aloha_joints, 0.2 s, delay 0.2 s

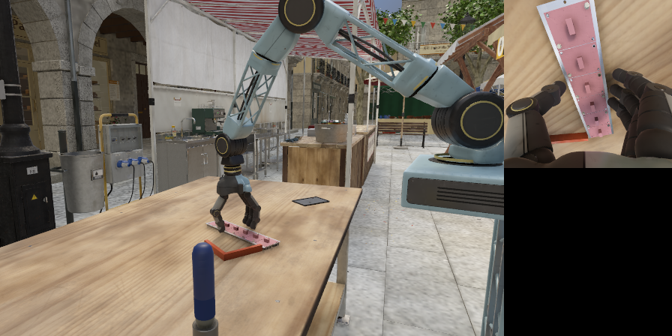R joints -23 51 -20 102 25 33 111, 714 80 795, -2 -4 -100, -54 -84 5, 80, tips 0 -52 176, 30 51 178, 0 51 178, -30 52 178. Torso joints 516. Base. Camera 82 1012 1177, 51 -84 -16, -86 -52 0
[-0.395, 0.886, -0.345, 1.781, 0.430, 0.582, 1.934, 0.53, 0.000, -0.052, 0.176, 0.030, 0.051, 0.178, 0.000, 0.051, 0.178, -0.030, 0.052, 0.178, 0.516, 0.000, 0.000, 0.000]

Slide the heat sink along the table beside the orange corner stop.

[-0.396, 0.886, -0.346, 1.780, 0.430, 0.583, 1.936, 0.66, 0.000, -0.062, 0.176, 0.030, 0.061, 0.178, 0.000, 0.061, 0.178, -0.030, 0.060, 0.178, 0.516, 0.000, 0.000, 0.000]
